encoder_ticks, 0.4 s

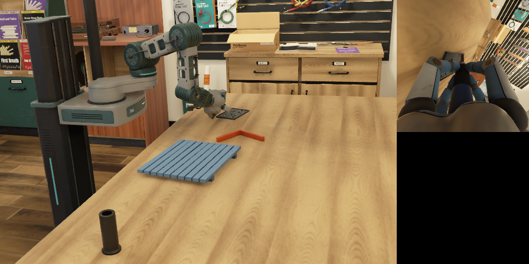R joints -43 67 63 128 -63 12 -85, 452 314 820, 9 91 -39, 41 33 85, 25, tips 0 -22 156, 21 0 156, 0 21 156, -23 0 155. Torso joints 574. Base. Camera 994 -1666 1400, -30 90 -32, 95 30 -5
1563,2810,2768,3499,1328,2188,1077,25,0,-22,156,21,0,156,0,21,156,-23,0,155,574,0,0,2048

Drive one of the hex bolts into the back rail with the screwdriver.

1552,2810,2721,3509,1335,2195,1044,10,-1,-2,145,-9,-5,136,-4,-7,138,12,-5,131,574,0,0,2048
